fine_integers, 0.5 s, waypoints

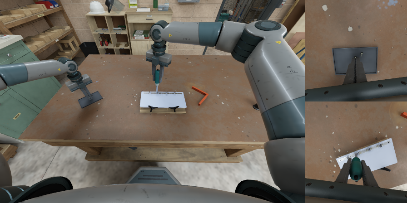R 650 -18 165, -1 1 -100, -49 -87 0, 32. L 623 464 15, -1 0 -100, 72 -69 -1, 3. Base. Camera 132 3 574, 64 1 -77, 2 -100 0
65007,-1771,16495,-30343,7969,138,3219,62278,46437,1514,-28846,-12332,59,262,0,0,0

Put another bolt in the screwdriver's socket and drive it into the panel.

65024,-1772,15938,-30339,7970,131,36,62168,46080,2781,-29007,-12101,42,0,3,14,-4
